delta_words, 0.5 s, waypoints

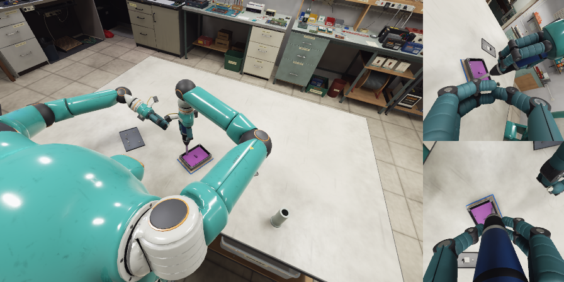R -61 606 566, -2 100 4, -38 -4 92, 27, tips 0 -22 144, 12 21 146, -12 22 146. L -148 609 610, 83 42 -35, 7 -72 -69, 0, tips 0 5 128, 12 -4 129, -12 -4 130. Base. Camera 1530, 6 74 66, 100 -8 0

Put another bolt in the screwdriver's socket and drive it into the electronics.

R right 1 up 17 ccw 1 tipleft 1 close 15t500529487i500475490m500475489 L right 0t500499499i500501499m500501499 B500500500
